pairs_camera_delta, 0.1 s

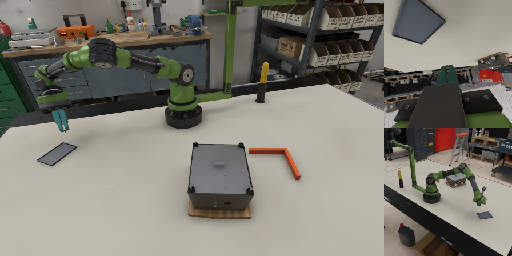R -450 -3 738, 42 89 -20, 85 -31 42, 6. Camera 505, -4 -83 -56

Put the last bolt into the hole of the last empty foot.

position x=+32 y=-9 z=-16 rotation rx=+1.4 ry=-8.6 rz=-4.3 grip=-6
